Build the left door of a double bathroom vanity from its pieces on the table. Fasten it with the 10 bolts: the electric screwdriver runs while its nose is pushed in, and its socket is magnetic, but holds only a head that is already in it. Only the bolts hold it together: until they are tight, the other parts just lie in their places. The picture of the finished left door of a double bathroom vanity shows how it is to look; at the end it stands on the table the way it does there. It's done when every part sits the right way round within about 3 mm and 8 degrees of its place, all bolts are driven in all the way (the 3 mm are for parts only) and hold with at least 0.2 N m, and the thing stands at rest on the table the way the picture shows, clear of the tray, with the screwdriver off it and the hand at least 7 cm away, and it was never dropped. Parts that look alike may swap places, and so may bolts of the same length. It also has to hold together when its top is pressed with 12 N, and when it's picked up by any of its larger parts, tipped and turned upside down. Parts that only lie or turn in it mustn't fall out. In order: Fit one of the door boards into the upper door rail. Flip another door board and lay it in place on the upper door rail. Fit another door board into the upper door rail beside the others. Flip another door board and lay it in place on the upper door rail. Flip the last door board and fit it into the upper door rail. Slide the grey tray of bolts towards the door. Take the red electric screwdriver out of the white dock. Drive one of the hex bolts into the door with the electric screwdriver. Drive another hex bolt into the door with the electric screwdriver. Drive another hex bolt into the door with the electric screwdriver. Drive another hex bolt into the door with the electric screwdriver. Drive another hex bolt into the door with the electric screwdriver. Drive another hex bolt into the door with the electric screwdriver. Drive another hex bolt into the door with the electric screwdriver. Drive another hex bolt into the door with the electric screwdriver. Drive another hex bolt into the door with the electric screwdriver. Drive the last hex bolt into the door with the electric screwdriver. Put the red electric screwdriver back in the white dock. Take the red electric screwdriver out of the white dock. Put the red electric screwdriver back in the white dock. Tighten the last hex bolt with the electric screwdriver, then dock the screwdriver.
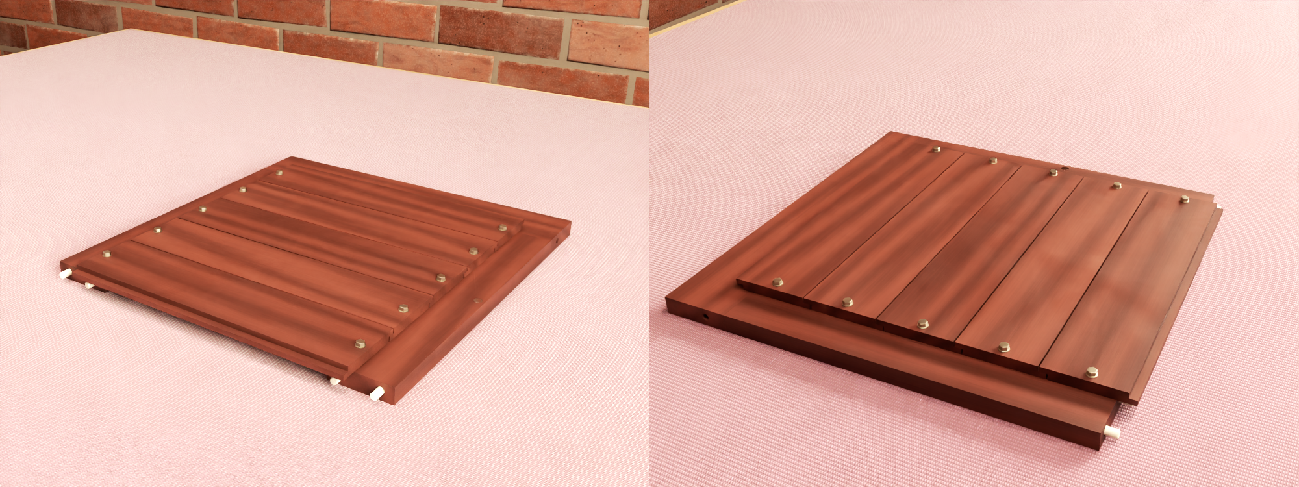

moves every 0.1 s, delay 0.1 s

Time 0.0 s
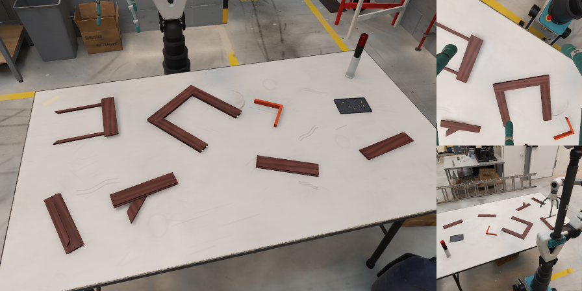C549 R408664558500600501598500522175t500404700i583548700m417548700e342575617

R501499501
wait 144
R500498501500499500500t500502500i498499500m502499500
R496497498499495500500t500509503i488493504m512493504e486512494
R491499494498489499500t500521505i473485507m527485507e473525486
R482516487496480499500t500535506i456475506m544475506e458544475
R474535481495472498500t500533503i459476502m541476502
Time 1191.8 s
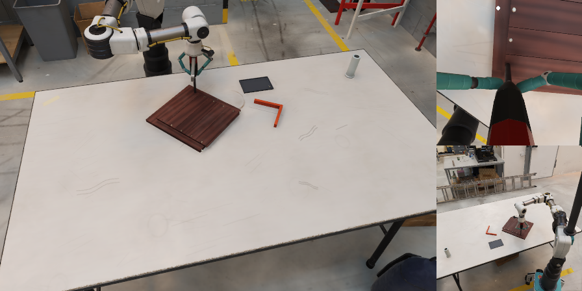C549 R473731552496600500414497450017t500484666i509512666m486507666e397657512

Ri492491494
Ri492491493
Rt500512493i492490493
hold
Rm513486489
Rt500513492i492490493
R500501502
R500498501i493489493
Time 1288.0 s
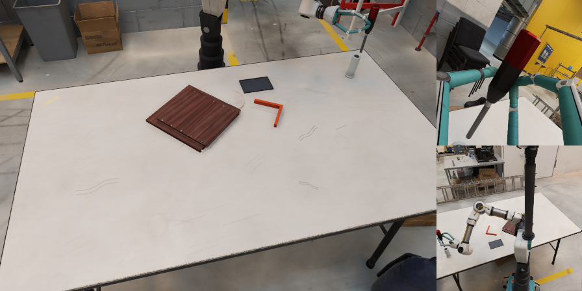C549 R666683589581492442442499419021t500473699i503512695m496511695e572623579

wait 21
Re500499503
R500503503501500501500e501498508
R500510504502500503500e503496513
R499517506502500504500
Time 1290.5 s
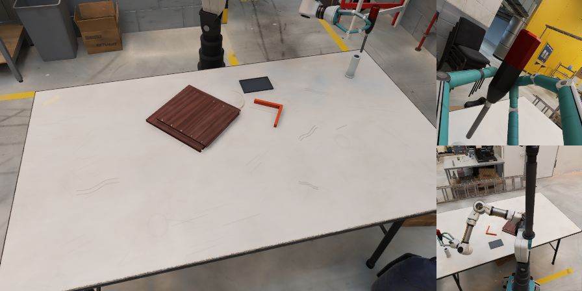C549 R666683589581493442441499419021t500473699i503512695m496511695e572622580

R500522506502500505500
R501520503
R499519502
R498519502
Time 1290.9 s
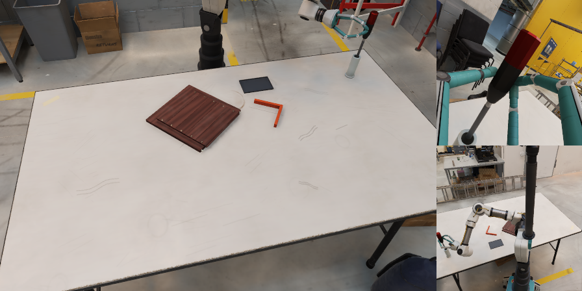C549 R667690590581498441441498419021t500473699i503512695m496511695e573623583

R499521501
R500522501
R499522502
R499521502
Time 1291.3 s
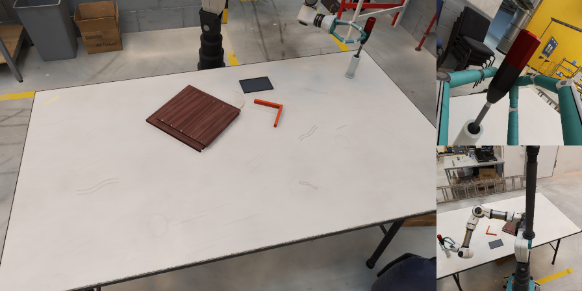C549 R666698590581498441441498419021t500473699i503512695m496511695e574629584

R499521502
R499521502
R499521501
R499521501
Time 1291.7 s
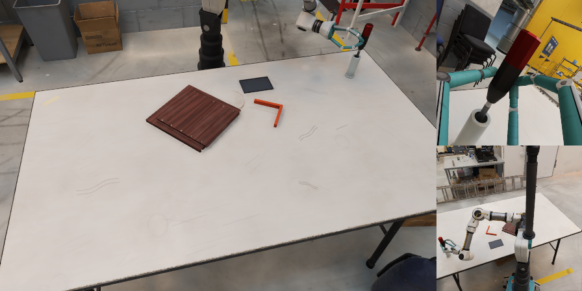C549 R666705590581498441441498419021t500473699i503512695m496511695e576635586

R499520501
R499516501
hold
hold
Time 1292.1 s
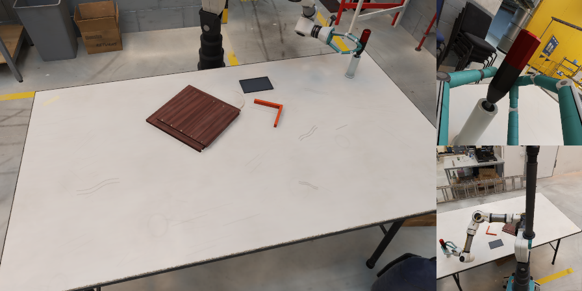C549 R666712590581498441441498419021t500473699i503512695m496511695e576641587

hold
hold
Ri482479489
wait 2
R499499501
R499500501
R499502501
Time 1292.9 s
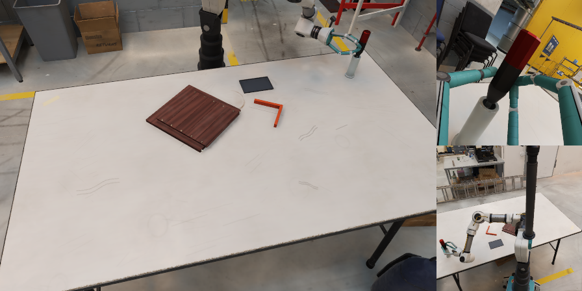C549 R666712590581498441441498419021t500473699i503512695m496511695e576642587

R500502501
R500502502
R499502502e501502504
R499503502
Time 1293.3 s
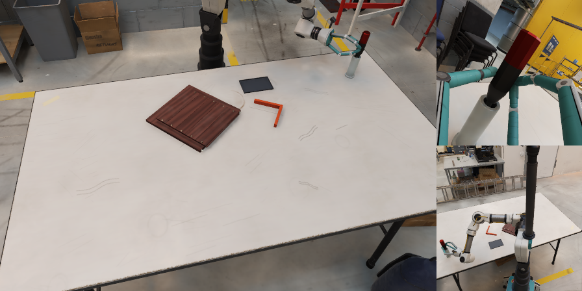C549 R666713590581498441441498419021t500473699i503512695m496511695e576643587

R499503501
R499502501
R499502501
R499502502i481479488
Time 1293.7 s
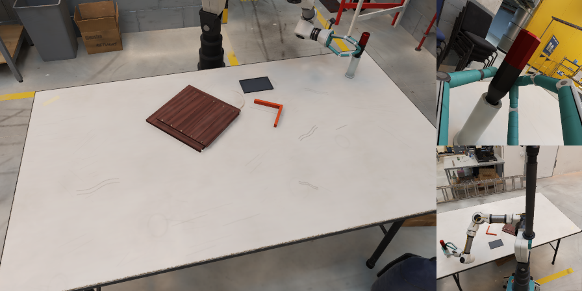C549 R666715590581498441441498419021t500473699i503512695m496511695e577643588

R499503501
R499503501
R500503501
R500503501
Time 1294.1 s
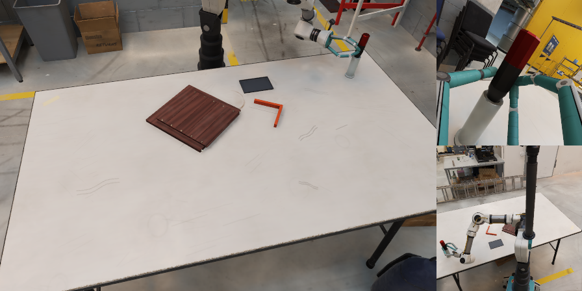C549 R666716590581498441441498419021t500473699i503512695m496512695e577644589

R500503501e500503504
R499498501i480479488
hold
hold
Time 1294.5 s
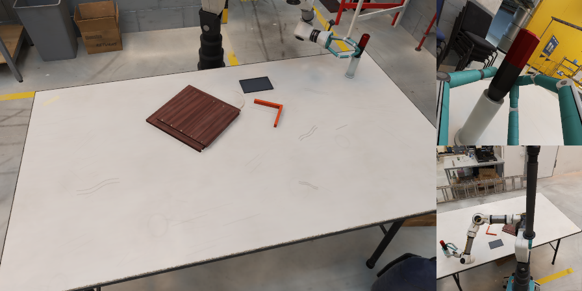C549 R666717590581498441441499419021t500473699i504512695m496512695e577645589

hold
hold
hold
R500498501
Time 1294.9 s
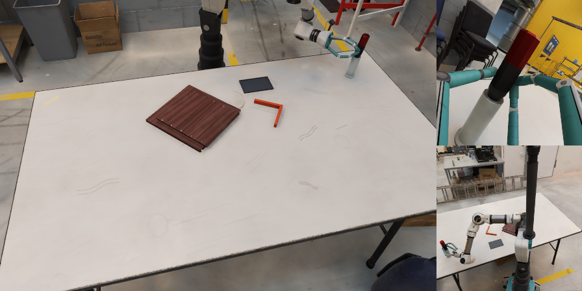C549 R666717590581498442441498419021t500473699i504512695m496512695e577644590

Rt500519495i489488494m511488494
Rt500502500i499499500m501499500
Rt500499500i501500500m499500500
Rt500499500i501500500m499500500
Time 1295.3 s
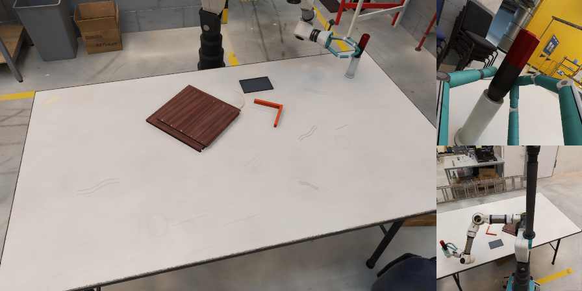C549 R666717590581498441441498419025t500471699i505513696m495513696e577644590

R500499501t500499500i502500500m499500500
Rt500498500i502500500m498500500
Rt500492500i515504502m485504502
Rt500488500i526508503m474508503
Rt500492500i522505503m476505503
Rt500499500i511501501m489502501
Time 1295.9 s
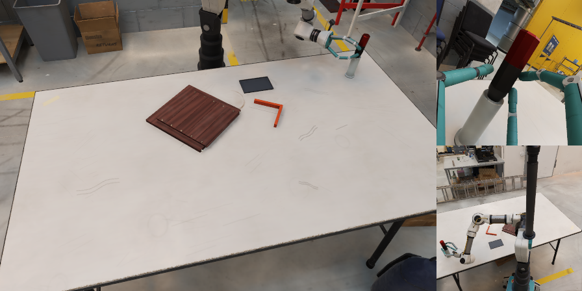C549 R666717590581498441441498419048t500462699i520517698m480517698e577644590

Rt500503500i502499501m498499501
Rt500504500
Rt500495500i507503500m494503500
Rt500488500i512506500m489506500
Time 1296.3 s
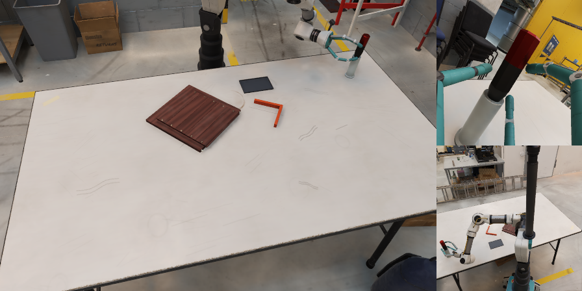C549 R666717590581498441441498419063t500461699i532519700m467520699e577644590

Rt500483500i515508500m485508500
Rt500483500i515509500m485508500
Rt500484500i515509500m485508500
hold
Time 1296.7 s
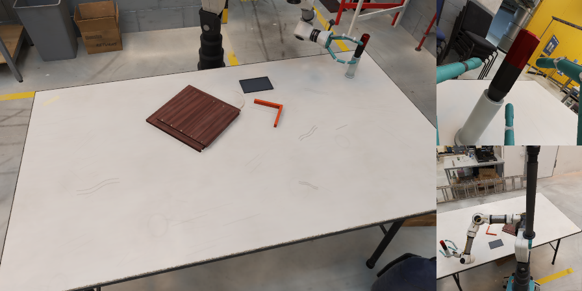C549 R666717590581498441441498419103t500441700i550529700m450529699e577644590

Rt500495500
Rm498501500
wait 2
R496498504
R488496510
R479495516
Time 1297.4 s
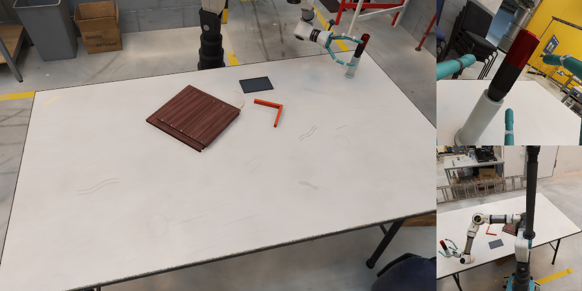C549 R666717590581498441441498419119t500434700i557533700m443533700e577644590

R474494520
R471493521
R471490521
R474483519
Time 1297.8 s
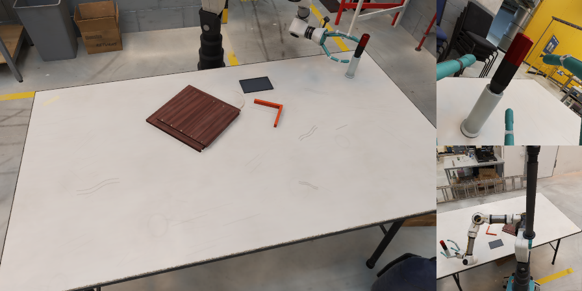C549 R659715596581498442442498419119t500434700i557533700m443533700e577642591

R479471515e500471511
R486459510
R491451507
R494448505
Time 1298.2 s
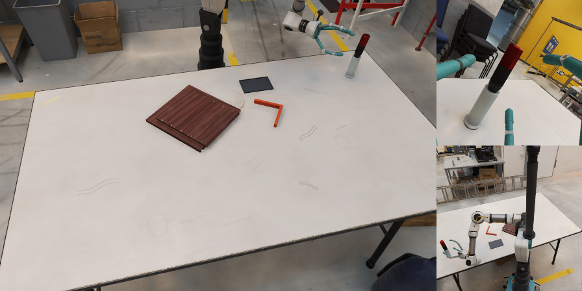C549 R652708601581498442442498419119t500434700i557533700m443533700e577635594

R496447503e491455496
R496448502e489451504
R496451503e488452508
R496462504
